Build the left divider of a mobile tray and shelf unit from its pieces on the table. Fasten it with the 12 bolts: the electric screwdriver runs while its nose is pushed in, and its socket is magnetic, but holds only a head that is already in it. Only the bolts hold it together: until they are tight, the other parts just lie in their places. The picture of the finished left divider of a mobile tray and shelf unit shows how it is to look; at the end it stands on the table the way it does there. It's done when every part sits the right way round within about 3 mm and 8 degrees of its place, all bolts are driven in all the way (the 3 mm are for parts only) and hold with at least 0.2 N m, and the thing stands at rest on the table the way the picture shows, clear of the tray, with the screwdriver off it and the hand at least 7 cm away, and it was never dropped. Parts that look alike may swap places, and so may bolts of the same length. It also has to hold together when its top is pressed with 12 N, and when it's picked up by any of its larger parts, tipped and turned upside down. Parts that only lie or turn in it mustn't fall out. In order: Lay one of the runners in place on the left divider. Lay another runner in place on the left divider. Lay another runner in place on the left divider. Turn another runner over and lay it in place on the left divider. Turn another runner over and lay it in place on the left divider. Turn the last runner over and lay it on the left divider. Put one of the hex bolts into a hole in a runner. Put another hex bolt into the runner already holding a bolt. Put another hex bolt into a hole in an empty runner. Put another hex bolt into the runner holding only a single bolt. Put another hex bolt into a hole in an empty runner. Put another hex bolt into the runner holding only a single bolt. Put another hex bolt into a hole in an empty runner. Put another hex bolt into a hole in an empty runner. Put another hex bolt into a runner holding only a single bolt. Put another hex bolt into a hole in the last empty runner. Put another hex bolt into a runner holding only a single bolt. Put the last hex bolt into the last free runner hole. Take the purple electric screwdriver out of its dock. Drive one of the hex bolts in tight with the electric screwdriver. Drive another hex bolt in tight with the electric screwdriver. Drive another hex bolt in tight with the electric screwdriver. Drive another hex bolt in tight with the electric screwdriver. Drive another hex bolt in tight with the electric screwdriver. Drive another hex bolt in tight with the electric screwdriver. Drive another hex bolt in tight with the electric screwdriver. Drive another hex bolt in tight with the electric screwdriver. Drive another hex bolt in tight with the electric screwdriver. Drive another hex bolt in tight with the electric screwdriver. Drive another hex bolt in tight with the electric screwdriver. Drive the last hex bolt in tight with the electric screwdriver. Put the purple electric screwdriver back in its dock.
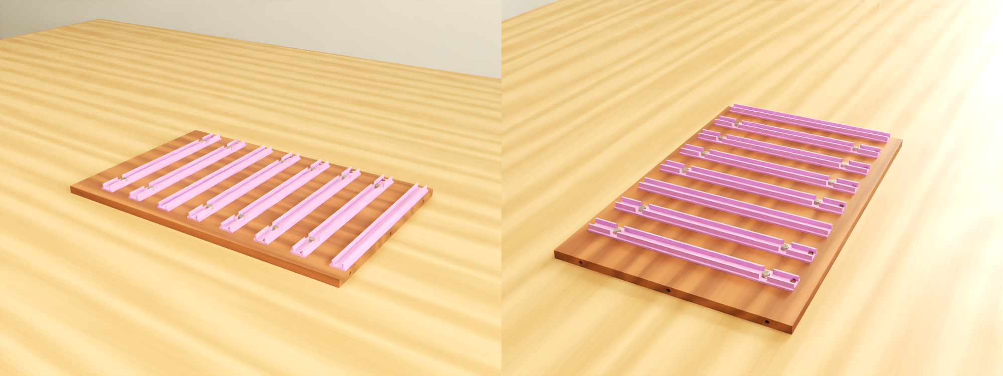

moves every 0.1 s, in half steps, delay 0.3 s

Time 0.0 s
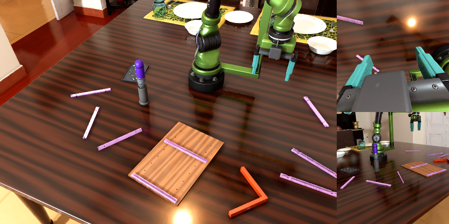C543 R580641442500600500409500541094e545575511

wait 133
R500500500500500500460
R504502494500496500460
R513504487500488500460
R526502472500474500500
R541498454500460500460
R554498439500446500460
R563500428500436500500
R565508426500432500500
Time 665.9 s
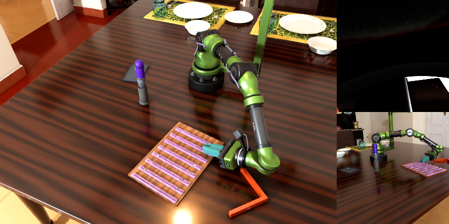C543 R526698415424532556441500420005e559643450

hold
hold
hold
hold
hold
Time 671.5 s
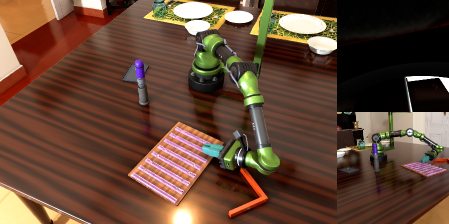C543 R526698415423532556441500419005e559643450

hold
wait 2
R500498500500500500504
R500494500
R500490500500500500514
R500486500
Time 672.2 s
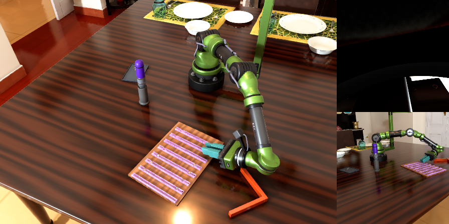C543 R526698415423532556441500419014e559643450

R500488500
hold
R500498500
hold
hold
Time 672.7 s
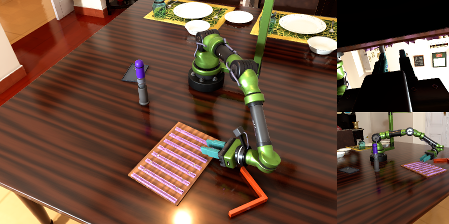C543 R526696415423532556441500419028e560641451

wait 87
R494498502500502500500
R486494503500504498505
R468490504498510498500
R446488505496516496500
R422488505494522494500
R403490508493526492505
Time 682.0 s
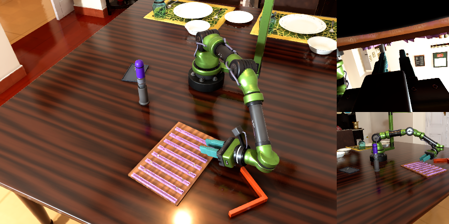C543 R525695415424532557440500420028e559640451

R397494518492528494497e416488493
R400498528490530493500
R404500534490530493500
R403498538490530493500
R403498544490528493500
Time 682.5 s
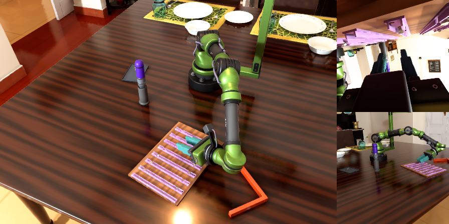C543 R504693418439539569425500434033e543637448

R401498546490528495500
R407500552490530495500
R412500561490530495500
R420500569488528497500
R423500573488528497500e425468541
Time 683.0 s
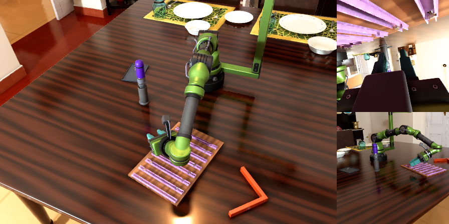C543 R478692428462549579410500457030e522633451

R429500580488530497500
R433500586488530499500
R438500590490530499500
R440500592490530499500
R448500593488530499500
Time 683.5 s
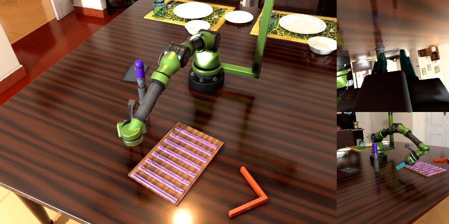C543 R456692447486558580401500483030e502627460

R456500593488530501500
R468500596488530501500
R478500601490530503500
R483500605490530503500
R485498607490530503500e473464574
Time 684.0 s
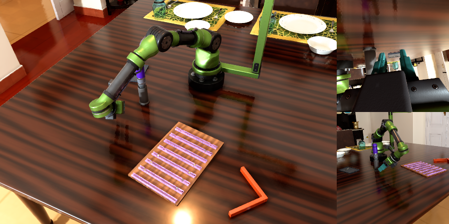C543 R441693471508566575401500511030e488619475

R491500606488530503500
R500502604488530505500
R510506603490532505500
R522506602492532505500
R530508600490532505500
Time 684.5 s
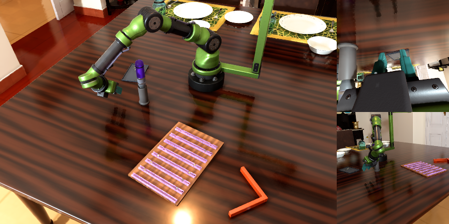C543 R437693499526574563407500538030e481609493

R532506600490532507500
R534506600492532507500e515470549
R538504599491532509500e518474529
R544508591491532509500e519478515
R551512583493532510500e515484509
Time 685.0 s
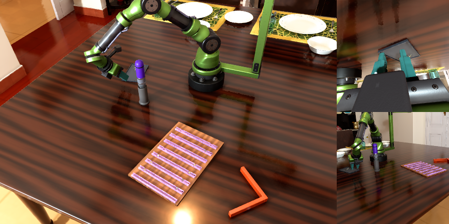C543 R441694524537580547421500561030e481600511

R550516569494528508500e509488511
R545516557496522506500e505494508
R532514538498514504500
R517510519500508502500
R505506508500504502500
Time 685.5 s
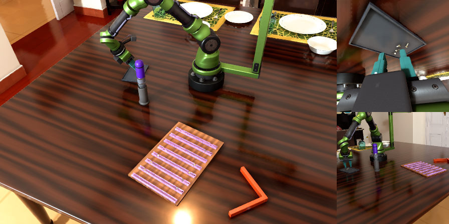C543 R453697548541586529442500582030e485595516

hold
hold
hold
hold
hold
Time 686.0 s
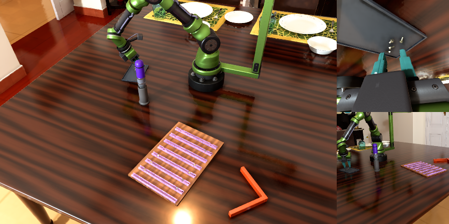C543 R459700555541588523450500587030e486595518

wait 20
R500500500500500500486
R502502500e497504492
R502506500
R502508500e493508488
R502508500
R500508500
R500508500
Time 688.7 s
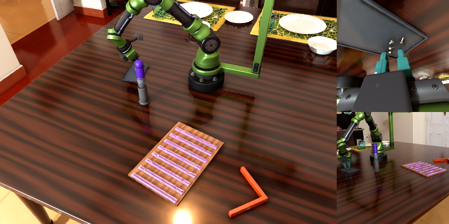C543 R459700555541588523450500587017e485595517

R500508500
R502508500
hold
R500504500
hold
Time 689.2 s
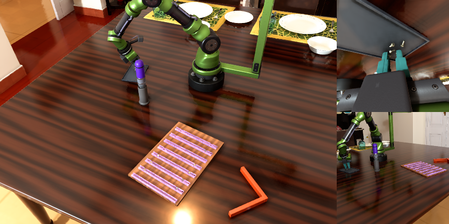C543 R459703555541588524450500587016e484597515

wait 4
R500500500500500500496
hold
hold
R500500500500500500497
hold
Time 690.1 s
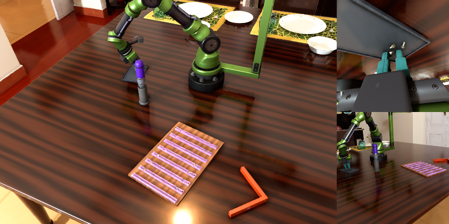C543 R459703555541588523450500587016e483597515

R500500500500500500497
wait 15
R500496500
R500490498
R495488490
R489488479
R484492469
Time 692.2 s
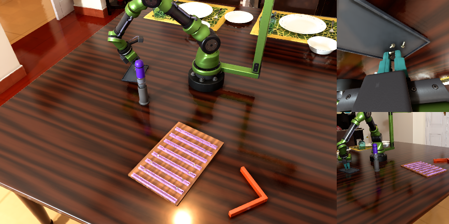C543 R459703555541588523450500587012e484597516

R482498465
R484508469
R489512479
R495512490
R496508496
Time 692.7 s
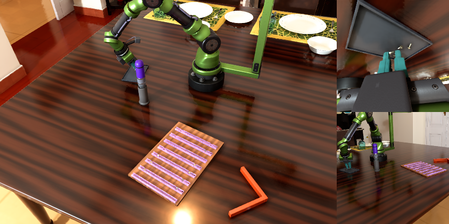C543 R456701549541588524450500587012e484597513

R498504500
R500502502500500500505
hold
hold
hold
hold
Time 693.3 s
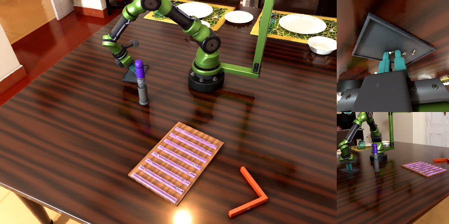C543 R454703546541588523450500587012e483598512

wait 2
R500496500
R502490500500500500507
R502486502
R500486502
hold
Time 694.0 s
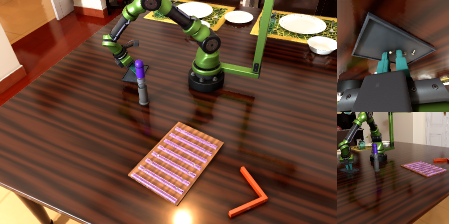C543 R454703546541588523450500587017e483598512

hold
hold
hold
hold
hold
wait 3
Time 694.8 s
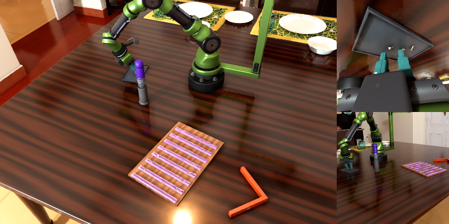C543 R455700547541588523450500587024e484597512

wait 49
R500496498500502500500
R500490498498508502500
R500482498498520506505
R502476498495534512500
R502474494495550518500
R505478490495564522500e527474512
R503486490496574526500
R501494490500576528497
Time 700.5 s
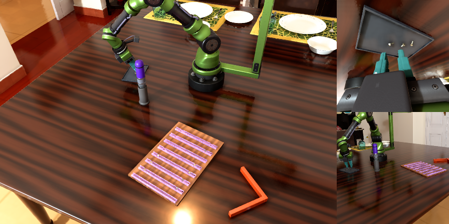C543 R455697546540590516463500593024e486594514

R499500490504576526500
R499506490508576525500
R497510490512576525500
R497516492515576523500
R494522494515570519500
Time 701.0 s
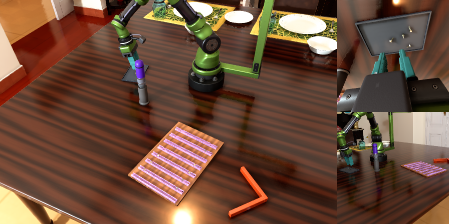C543 R455694544520598495527500596026e495588516

R496526496515558513500
R498524498511540509500
R500518500506522504500
R500510500504510502500
R500504500
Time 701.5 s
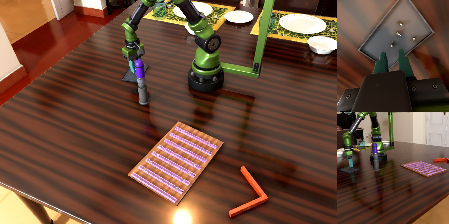C543 R454699542500600502580499560026e499586509

hold
hold
hold
hold
hold
hold
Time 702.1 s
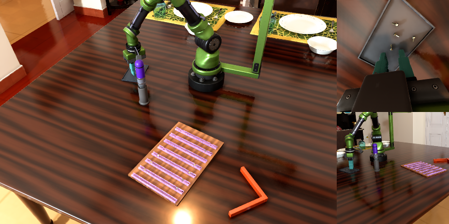C543 R454701542498600505586499551026e498587507

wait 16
R500500500500500500490
R500504498
R500510498
R500512498
R500512498
R500512498
R500510498
R500506498
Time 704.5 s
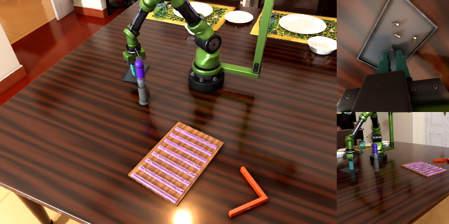C543 R454703541498600505586499551016e497588507

R500504498
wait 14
R500502498
R500500498500500500494
R500498498
hold
R500500500500500500504
hold
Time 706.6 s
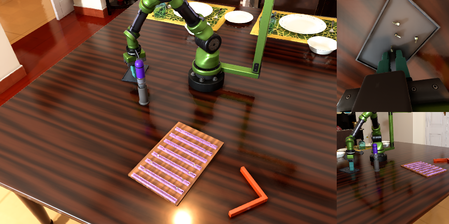C543 R454705541497600505586500551016e496589507

hold
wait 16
R500498502
hold
hold
R500500502
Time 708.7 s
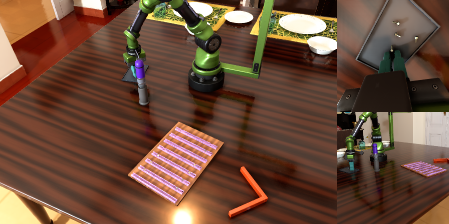C543 R454705541497600505586500551010e496589507

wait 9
R500500500500500500497
hold
hold
hold
hold
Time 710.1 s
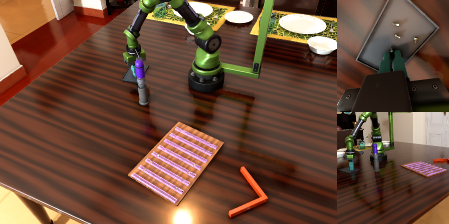C543 R454704541497600505586500551010e496589507

hold
hold
R500500500500500500496
hold
hold
R500500500500500500509
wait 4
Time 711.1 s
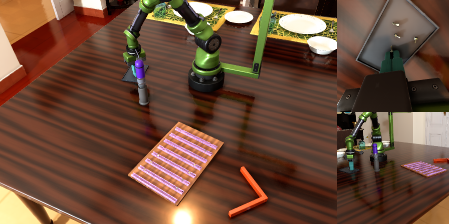C543 R454704541497600505586500551005e496589507

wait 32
R500500500500500500504
R500494500
R500486498
R502470492498500500500
R505450486496500498500
R505430478494498496500
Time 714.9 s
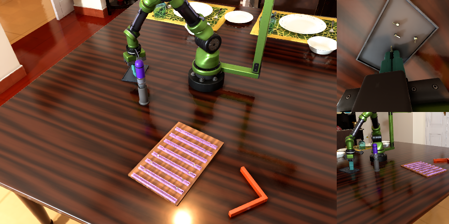C543 R454703541497600505586500551006e497588507

R506414474494498496500
R508402470492498496500
R508398468492498494500
R510396467490496493500
R512396465490496493500
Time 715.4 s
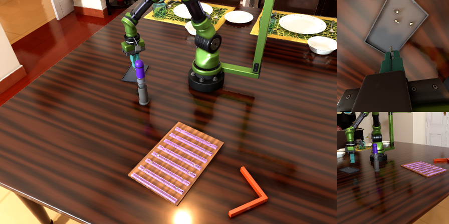C543 R455686536499600501585500552006e509582508

R513398459489496491500
R513400453489496491500
R518410441487494489500
R520424431483494487500
R525444421479492485500
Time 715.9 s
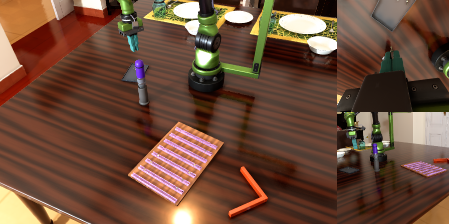C543 R458659527505600492584500555006e527575519

R529462414477492485500
R530476406477490483500
R528484402475490480500
R528490398475490480500
R531492396475492480500
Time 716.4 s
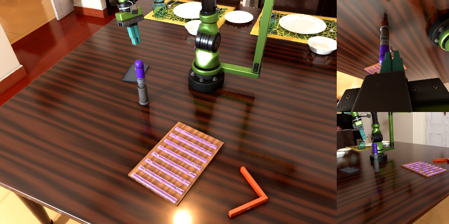C543 R465643507518596477580500560006e531574524

R531494396475490480500
R529494396475490480500
R526496397477490479500
R526498399477492479500
R526506401477492479500e475518444
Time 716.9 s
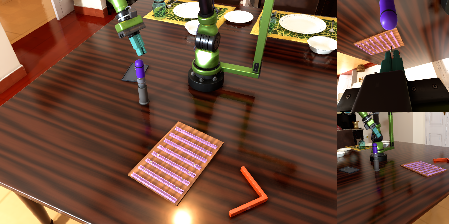C543 R473640480537583459574500567006e527575516

R528518406479492479500
R526534411481492481500
R523548419481492483500
R521564427483494483500
R518576431485494483500
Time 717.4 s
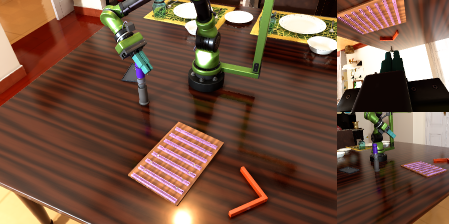C543 R479642456555567450568499573006e520579502

R516584437487494485500
R516588443489496487500
R515590449491496489500
R515592451491496489500e466570442
R513592453491496489500
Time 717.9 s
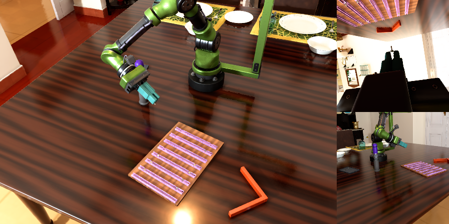C543 R485659436568549445563499578006e510590486

R513592455491496489500
R508586462493498492500
R506576470494498494500
R505556480496498496500
R505534488
